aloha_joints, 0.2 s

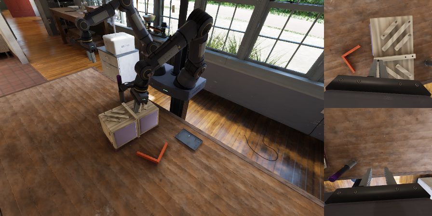R joints 20 18 3 86 -21 71 -11, 453 -400 291, 0 0 -100, 0 -100 0, 36. L joints -9 34 -2 92 -20 45 -1, 546 153 219, 21 -11 -97, -34 -94 3, 6. Torso joints 536. Base. Camera 900 605 725, -59 -47 -65, -65 76 5
[-0.165, 0.596, -0.037, 1.609, -0.343, 0.783, -0.020, 0.06, 0.348, 0.318, 0.060, 1.498, -0.372, 1.240, -0.189, 0.33, 0.536, 0.000, 0.000, 0.000]

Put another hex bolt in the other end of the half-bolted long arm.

[-0.220, 0.644, -0.061, 1.624, -0.393, 0.615, 0.044, 0.00, 0.349, 0.318, 0.060, 1.498, -0.371, 1.240, -0.189, 0.33, 0.536, 0.000, 0.000, 0.000]
